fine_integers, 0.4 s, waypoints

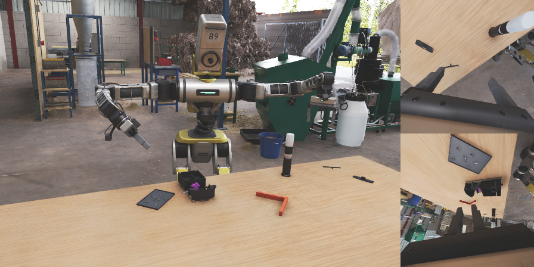R 494 -297 217, 24 71 -66, -94 0 -34, 20. L 265 538 258, 0 -1 -100, -58 -81 1, 102. Base. Camera 1775 -252 643, -95 13 -28, 12 99 3
49394,-29651,21652,-17645,15226,3973,1996,26467,53845,25835,29813,-9546,-2,10158,0,0,0

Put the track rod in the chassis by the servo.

49414,-29648,21725,-17642,15208,3956,1996,24558,61567,22750,30944,-5406,-53,10158,-1,-9,-4
